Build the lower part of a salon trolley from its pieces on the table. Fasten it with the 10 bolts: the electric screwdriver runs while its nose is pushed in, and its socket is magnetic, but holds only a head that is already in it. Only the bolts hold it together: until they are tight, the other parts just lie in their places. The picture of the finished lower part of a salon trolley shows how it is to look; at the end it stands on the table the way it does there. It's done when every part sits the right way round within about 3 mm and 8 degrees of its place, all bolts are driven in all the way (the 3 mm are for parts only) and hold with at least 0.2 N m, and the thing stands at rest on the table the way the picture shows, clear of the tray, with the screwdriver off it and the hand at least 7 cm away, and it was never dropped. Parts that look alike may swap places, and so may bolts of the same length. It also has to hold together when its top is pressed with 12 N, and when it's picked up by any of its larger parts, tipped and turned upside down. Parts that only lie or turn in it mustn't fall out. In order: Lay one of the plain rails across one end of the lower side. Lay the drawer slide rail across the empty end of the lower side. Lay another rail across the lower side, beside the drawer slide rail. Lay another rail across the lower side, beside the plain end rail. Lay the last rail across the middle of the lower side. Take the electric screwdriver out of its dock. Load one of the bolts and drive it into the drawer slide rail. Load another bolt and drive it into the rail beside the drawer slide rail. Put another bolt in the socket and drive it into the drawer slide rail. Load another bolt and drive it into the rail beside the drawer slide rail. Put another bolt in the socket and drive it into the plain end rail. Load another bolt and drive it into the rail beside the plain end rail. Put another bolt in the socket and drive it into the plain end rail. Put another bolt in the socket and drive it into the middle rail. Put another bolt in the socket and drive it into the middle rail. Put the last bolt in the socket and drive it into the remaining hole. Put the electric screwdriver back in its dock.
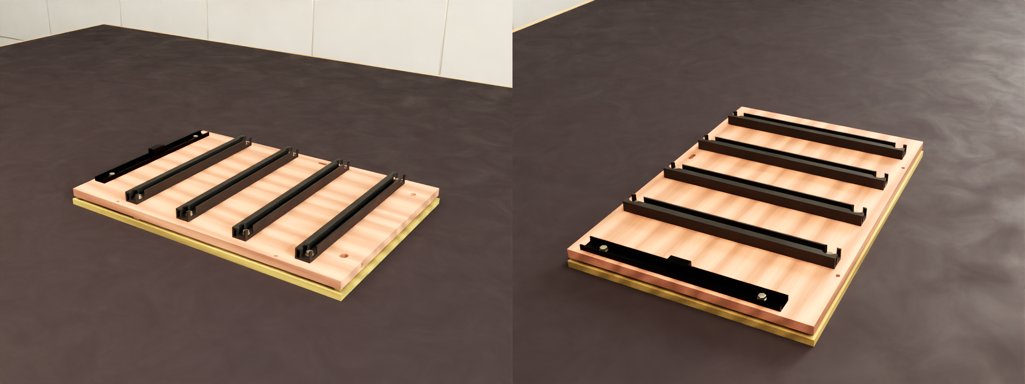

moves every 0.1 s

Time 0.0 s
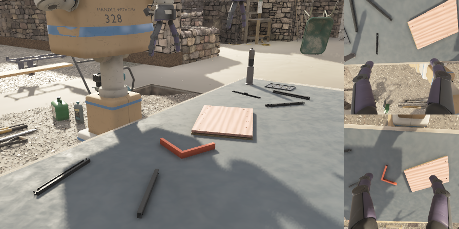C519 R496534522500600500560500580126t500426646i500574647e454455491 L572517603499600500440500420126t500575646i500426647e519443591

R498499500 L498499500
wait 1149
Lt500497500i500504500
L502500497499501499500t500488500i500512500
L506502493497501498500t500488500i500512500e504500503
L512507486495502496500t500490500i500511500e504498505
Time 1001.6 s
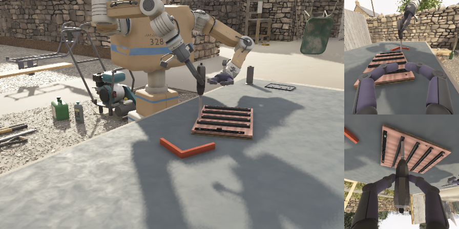C519 R527562528556582503495500600022t500481646i500520645e439502554 L554581596462500407407500538012t500515630i500486631e603552703

hold
hold
hold
hold
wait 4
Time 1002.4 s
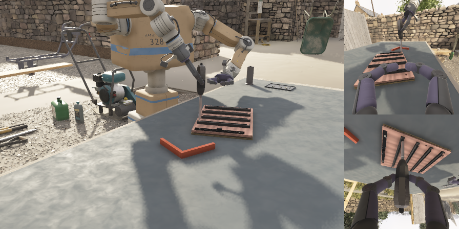C519 R527562529556583503495500600022t500481646i500520645e439502554 L554581596462500407407500538012t500515630i500486631e603552703

hold
hold
hold
hold
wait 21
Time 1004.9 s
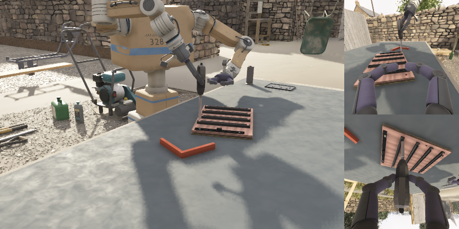C519 R527562529556583503495500600022t500481646i500520645e439502554 L554581596462500407407500538012t500515630i500486631e603552703

hold
hold
hold
hold
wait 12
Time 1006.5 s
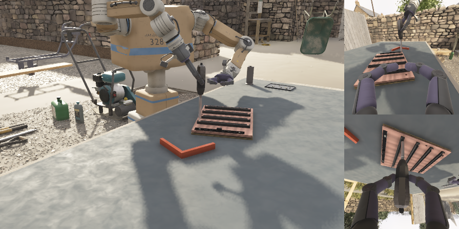C519 R527562529556583503495500600022t500481646i500520645e439502554 L554581596462500407407500538012t500515630i500486631e603552703

hold
hold
hold
hold
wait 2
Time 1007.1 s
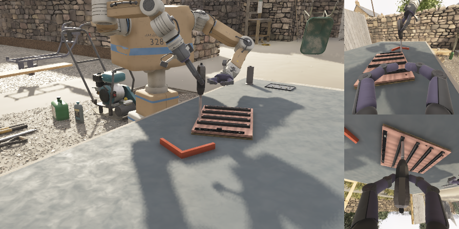C519 R527562529556583503495500600022t500481646i500520645e439502554 L554581596462500407407500538012t500515630i500486631e603552703

hold
hold
hold
hold
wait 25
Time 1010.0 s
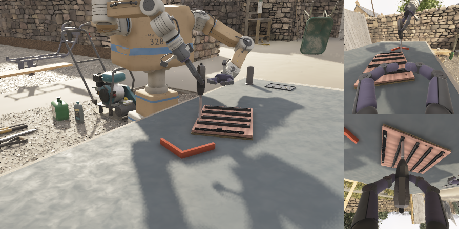C519 R527562529556583503495500600022t500481646i500520645e439502554 L554581596462500407407500538012t500515630i500486631e603552703

hold
hold
hold
hold
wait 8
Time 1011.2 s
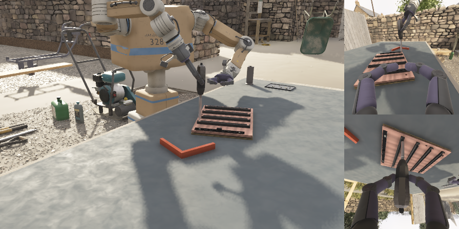C519 R527562529556583503495500600022t500481646i500520645e439502554 L554581596462500407407500538012t500515630i500486631e603552703

hold
hold
hold
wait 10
Ri500455472
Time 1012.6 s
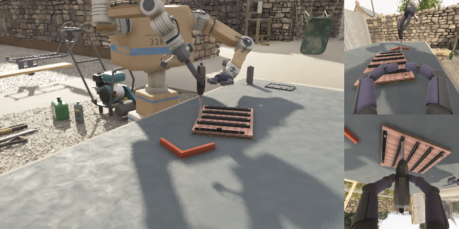C519 R527562529556583503495500600022t500481646i500520645e439502554 L554581596462500407407500538012t500515630i500486631e603552703

hold
hold
hold
hold
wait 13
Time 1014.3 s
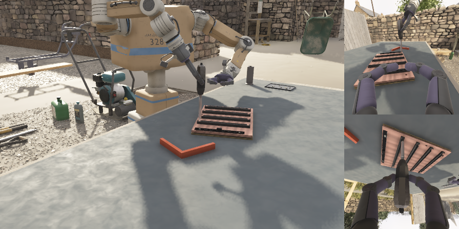C519 R527562529556583503495500600022t500481646i500520645e439502554 L554581596462500407407500538012t500515630i500486631e603552703

hold
hold
hold
hold
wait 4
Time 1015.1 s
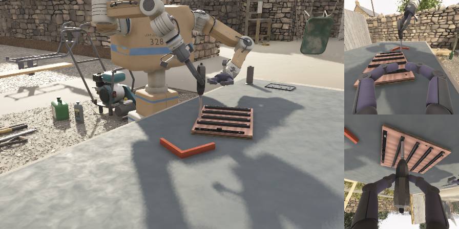C519 R527562529556583503495500600022t500481646i500520645e439502554 L554581596462500407407500538012t500515630i500486631e603552703

hold
hold
hold
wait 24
R497498501
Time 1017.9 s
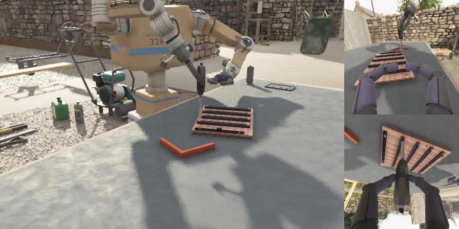C519 R527562529556583503495500600022t500481646i500520645e439502554 L554581596462500407407500538012t500515630i500486631e603552703

R497499501
R497500500
R498502500
R499502500
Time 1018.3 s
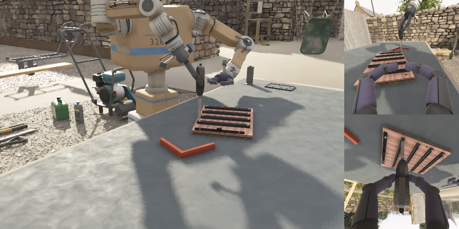C519 R527563528556583503495500600022t500481646i500520645e438503553 L554581596462500407407500538012t500515630i500486631e603552703

R499501501
R499500502
hold
hold
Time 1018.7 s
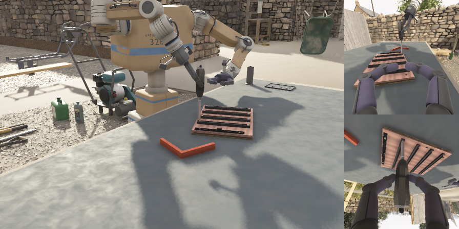C519 R527564528556583503495500600022t500481646i500520645e438503553 L554581596462500407407500538012t500515630i500486631e603552703

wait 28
Rt500532482
R500497502
R500497503
R500498503
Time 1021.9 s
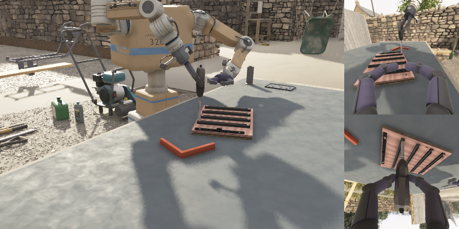C519 R527563528556583503495500600022t500481645i500520645e438503553 L554581596462500407407500538012t500515630i500486631e603552703

R499500502
hold
R499499501
hold
hold
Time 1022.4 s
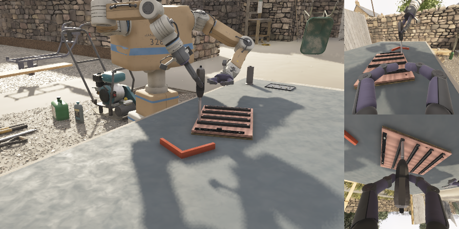C519 R527564529556583503495500600022t500481645i500520645e438504553 L554581596462500407407500538012t500515630i500486631e603552703

R499498502
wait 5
R499499501
R499501501
R499504501
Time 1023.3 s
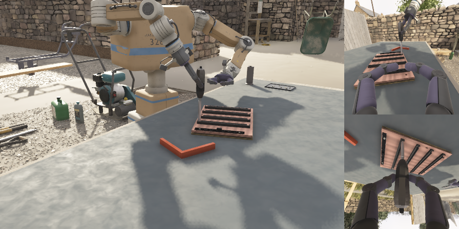C519 R527565529556582503495500600022t500481645i500520645e438504553 L554581596462500407407500538012t500515630i500486631e603552703

R499505501
R498505501
R498506502t500532483
hold
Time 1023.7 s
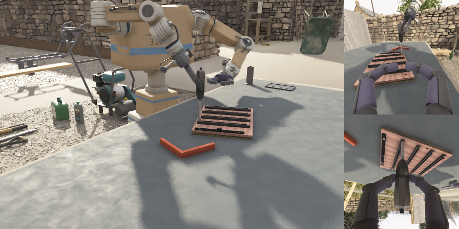C519 R527566529557582503495500600022t500482645i500520645e438505553 L554581596462500407407500538012t500515630i500486631e603552703

hold
hold
R498504501
hold
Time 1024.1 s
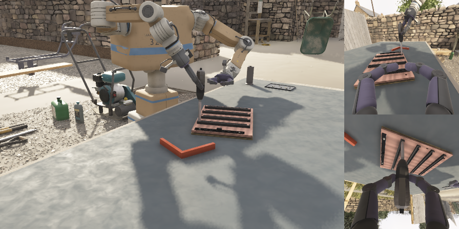C519 R527566529557582503495500600022t500482645i500520645e438505553 L554581596462500407407500538012t500515630i500486631e603552703

R498504501
hold
hold
R498504502
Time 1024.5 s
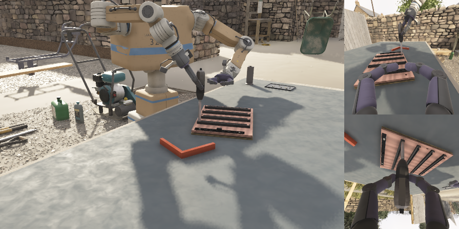C519 R527567529557582503495500600022t500482645i500520645e438505553 L554581596462500407407500538012t500515630i500486631e603552703

hold
R498504501
hold
hold
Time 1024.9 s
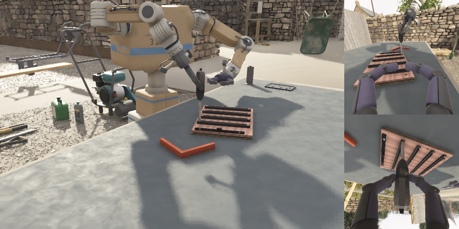C519 R527567529557582503495500600022t500482645i500520645e438506553 L554581596462500407407500538012t500515630i500486631e603552703

hold
R498504502
hold
hold
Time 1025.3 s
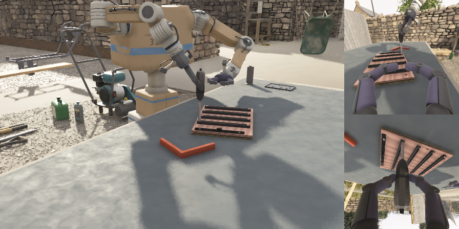C519 R527567529557582503495500600022t500482645i500520645e438506553 L554581596462500407407500538012t500515630i500486631e603552703

R499504501
hold
hold
hold
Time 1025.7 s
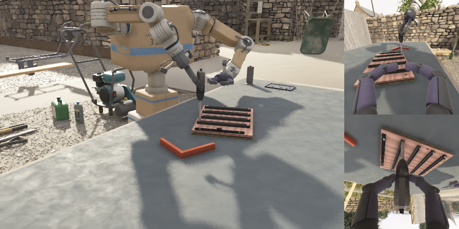C519 R527567529557582503495500600022t500482645i500520645e438506553 L554581596462500407407500538012t500515630i500486631e603552703

R498504502
hold
R498504501
R498504501
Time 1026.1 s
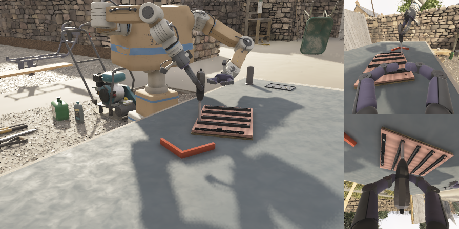C519 R527567529557582503495500600022t500482645i500520645e438506553 L554581596462500407407500538012t500515630i500486631e603552703

hold
hold
hold
R498504501
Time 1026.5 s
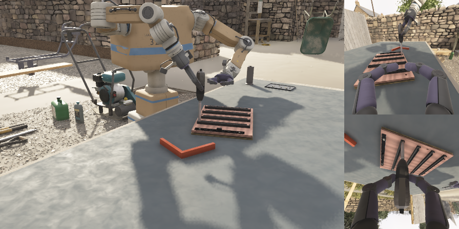C519 R527567529557582503495500600022t500482645i500520645e438506553 L554581596462500407407500538012t500515630i500486631e603552703

hold
hold
R498504502
Rt500533482i500456473
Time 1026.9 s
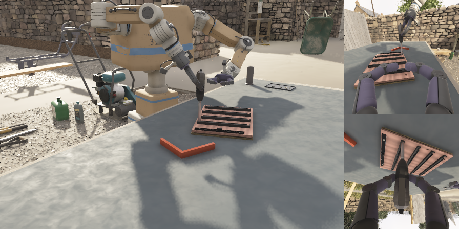C519 R527567529557582503495500600022t500481646i500520645e438506553 L554581596462500407407500538012t500515630i500486631e603552703

hold
hold
hold
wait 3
Re511532499
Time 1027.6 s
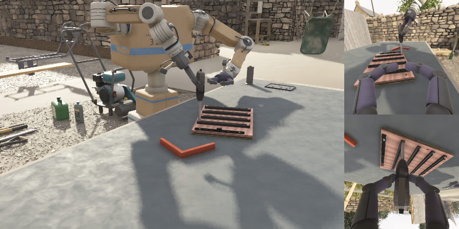C519 R527568529557582503495500600022t500481646i500520645e438506553 L554581596462500407407500538012t500515630i500486631e603552703

Le501500499
R496508502e507520500
hold
R498503502501501501500
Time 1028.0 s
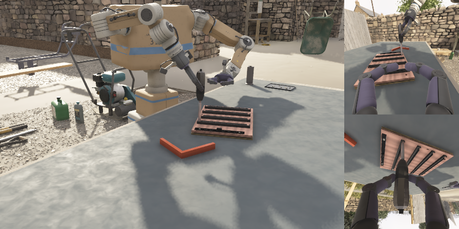C519 R527567529557582503494501600022t500481646i500520645e439513552 L554581596463500407407500537012t500515630i500486631e603551703

R498502502501503501500i500456474
R498499501500505501500i500456473
R498498502500506501500
R498498502501505500500
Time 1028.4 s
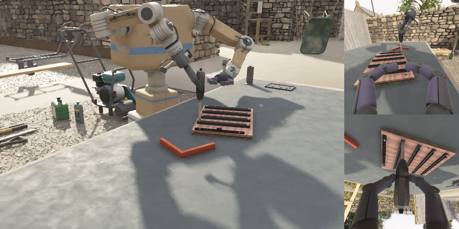C519 R527567528557582499501500600022t500481646i500520645e439513552 L554581596462500407407500538012t500515630i500486631e603551703

R498498502501501500500
R499497501500498500500
R499492502
R499488503
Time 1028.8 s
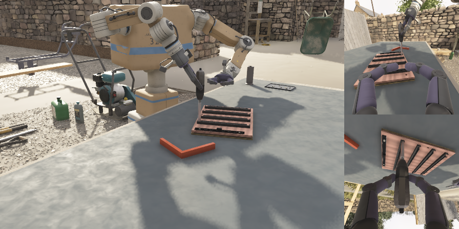C519 R527566529557582500500500600022t500481646i500520645e438513552 L554581595462501407407500538012t500515630i500486631e603551703

R499489502500500500500
hold
hold
hold
